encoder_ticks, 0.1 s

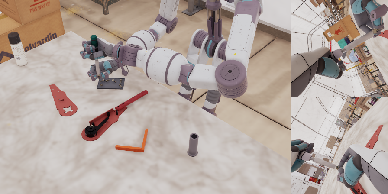R joints -6 19 -5 115 -20 -5 135, 591 -201 947, 69 72 10, 73 -68 -12, 0, tips 21 49 133, 28 67 136, 9 54 87. L joints 76 29 -88 109 -49 -16 27, 662 -227 1124, 88 -48 1, 48 87 -9, 0, tips 47 -77 128, 29 -51 80, 7 -50 80. Torso joints 546. Base. Camera 1337 900 1970, -52 -54 -66, -70 71 -3
1984,2263,1988,3356,1820,1991,3584,0,21,49,133,28,67,136,9,54,87,2911,2376,1050,3283,1495,1872,2359,0,47,-77,128,29,-51,80,7,-50,80,546,0,0,2048

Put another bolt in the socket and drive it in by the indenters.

1984,2262,1988,3355,1820,1992,3584,0,24,53,131,28,62,133,9,54,87,2916,2377,1046,3284,1501,1870,2359,0,46,-80,126,31,-59,74,7,-50,79,546,0,0,2048
